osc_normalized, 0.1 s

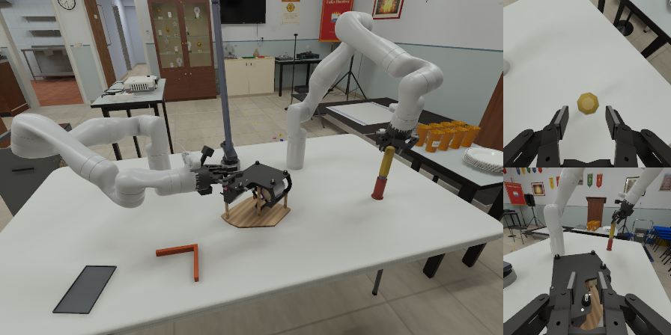R 438 -60 995, -35 92 -19, 93 36 3, 30. L 429 548 999, -41 29 -87, 58 81 0, 55. Camera 1146 -180 1410, -85 22 -49, 25 97 -1

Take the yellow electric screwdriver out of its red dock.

[0.031, -0.053, 0.050, -0.047, -0.082, 0.037, 0.30, -0.009, 0.010, -0.017, -0.001, 0.001, 0.052, -0.28]
